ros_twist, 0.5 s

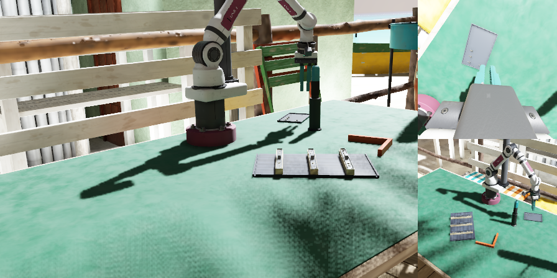R 41 424 127, -8 6 -100, 76 65 -2, 11. Camera 1165 -850 396, -78 56 -26, 60 80 -5

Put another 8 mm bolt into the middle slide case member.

twist: {linear: {x: -0.179, y: -0.019, z: -0.062}, angular: {x: 0.03, y: 0.01, z: 1.87}}
gripper: {position: 0.011}
